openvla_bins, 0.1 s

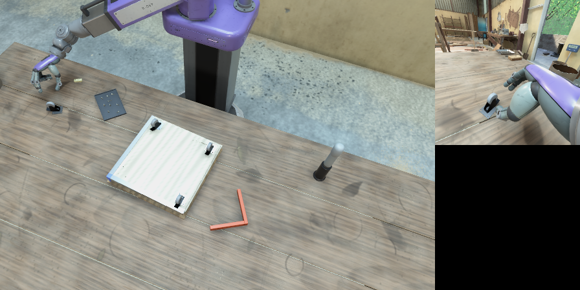R -683 -228 1312, 5 94 34, -87 21 -45, 47, tips 15 16 122, 23 78 123, 6 78 123, -8 31 78, -18 32 70. Base. Camera 1107, 5 -53 -85

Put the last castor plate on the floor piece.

128 129 127 136 117 124 113 128 126 127 128 127 128 128 125 127 128 128 128 128 128 128 128 128 128
